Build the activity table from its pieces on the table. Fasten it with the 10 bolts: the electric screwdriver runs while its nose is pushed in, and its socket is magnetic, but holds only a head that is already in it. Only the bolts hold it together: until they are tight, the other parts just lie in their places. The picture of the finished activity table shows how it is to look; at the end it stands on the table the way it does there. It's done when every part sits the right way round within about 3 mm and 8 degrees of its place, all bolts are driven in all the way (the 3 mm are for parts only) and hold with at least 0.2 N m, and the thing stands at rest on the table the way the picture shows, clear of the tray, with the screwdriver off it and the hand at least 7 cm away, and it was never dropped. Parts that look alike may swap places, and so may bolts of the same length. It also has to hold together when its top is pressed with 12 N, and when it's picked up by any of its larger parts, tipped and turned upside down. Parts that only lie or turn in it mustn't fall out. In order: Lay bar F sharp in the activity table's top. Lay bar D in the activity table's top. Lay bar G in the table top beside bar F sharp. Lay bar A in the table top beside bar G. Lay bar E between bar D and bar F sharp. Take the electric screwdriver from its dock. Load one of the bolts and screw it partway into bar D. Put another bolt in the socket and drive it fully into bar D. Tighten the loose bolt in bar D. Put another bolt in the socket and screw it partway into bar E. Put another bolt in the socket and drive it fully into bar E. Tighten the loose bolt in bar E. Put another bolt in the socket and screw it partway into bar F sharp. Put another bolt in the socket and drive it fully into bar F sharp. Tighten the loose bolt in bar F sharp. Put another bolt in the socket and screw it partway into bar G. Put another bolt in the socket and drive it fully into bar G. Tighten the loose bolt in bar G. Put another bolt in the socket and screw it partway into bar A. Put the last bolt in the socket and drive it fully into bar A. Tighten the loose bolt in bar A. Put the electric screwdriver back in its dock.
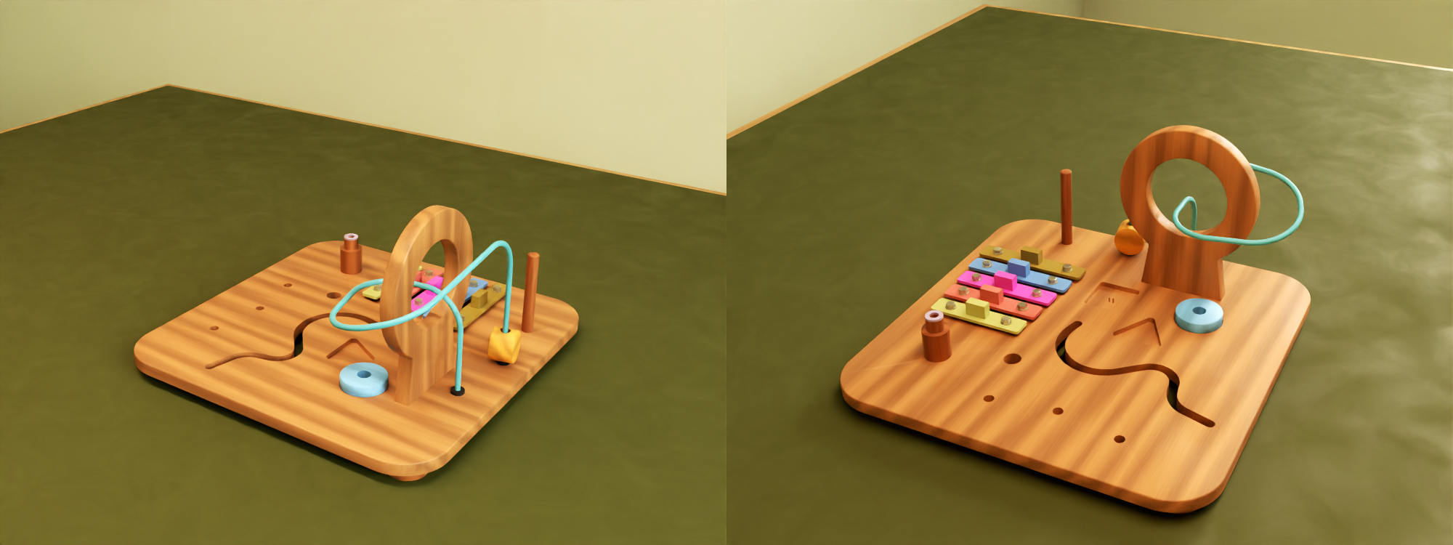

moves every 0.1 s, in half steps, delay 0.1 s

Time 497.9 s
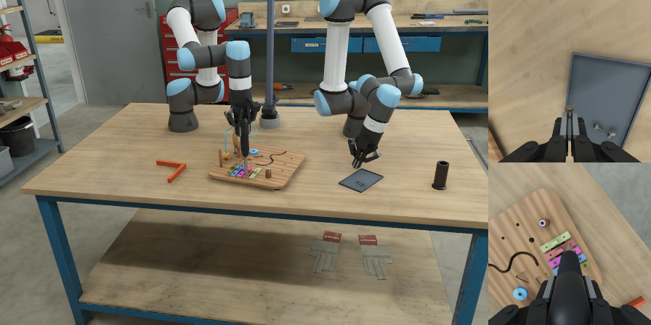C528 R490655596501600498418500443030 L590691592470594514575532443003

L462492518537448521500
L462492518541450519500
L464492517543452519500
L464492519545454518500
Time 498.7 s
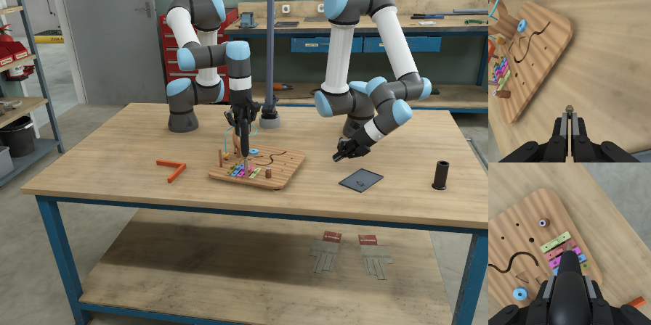C528 R490655596501600498418500443030 L573687600431566530572557539003

R500500500 L464490519559466515500
R500498500 L464492517558470513500
R500498500 L464492517560472512500
R500498500 L464492517559476511500
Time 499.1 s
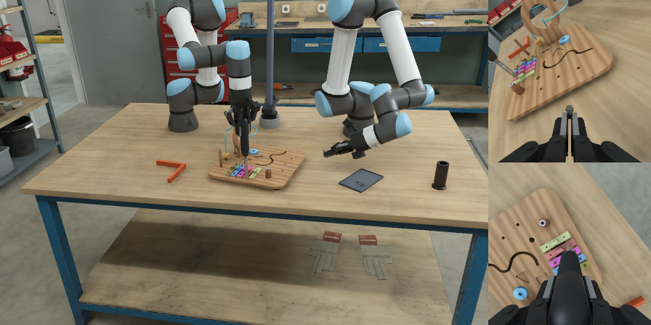C528 R490655596501600498418500443030 L566685604419548535556541572003

L466492517555480510500
L469492513548486508500
L472492512536490506500
L475494513523494504500
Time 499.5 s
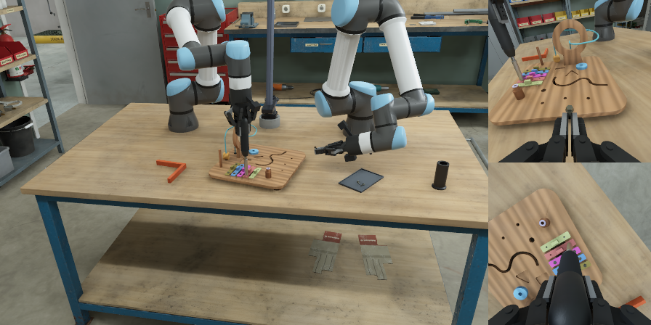C528 R490655596501600498418500443030 L558683608412528537542510590003

L479494512514498503500
L484494508509498501500
L487496505
hold
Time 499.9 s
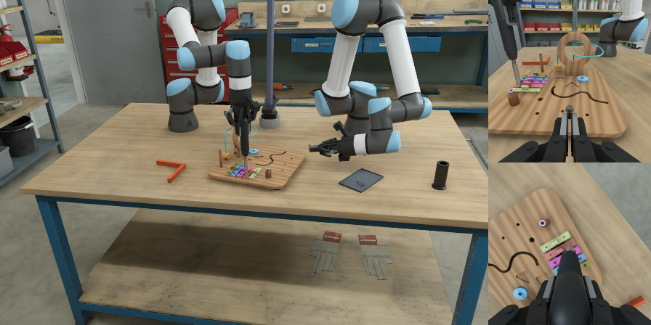C528 R490655596501600498418500443030 L554682610410521538539499592003

hold
hold
hold
hold
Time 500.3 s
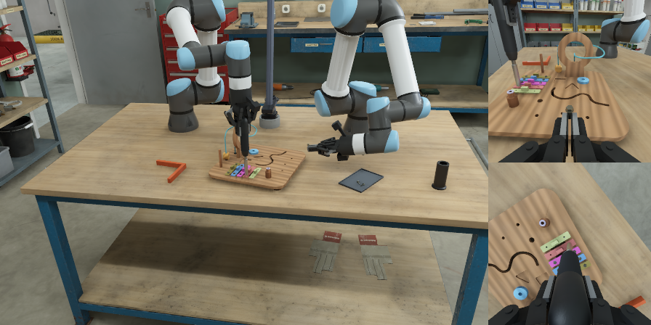C528 R490655596501600498418500443030 L553681610410521538539499592003

hold
hold
R500496500
R500490500
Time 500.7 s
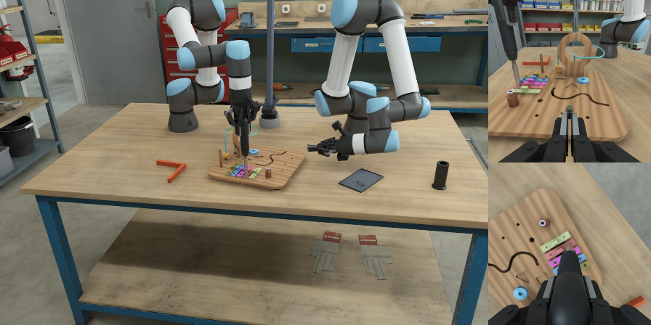C528 R490655596501600498418500443030 L553681610410521538539499592003

R503482501500498500500
R509470501500494500500
R520466503500484500500
R538470510500470500500
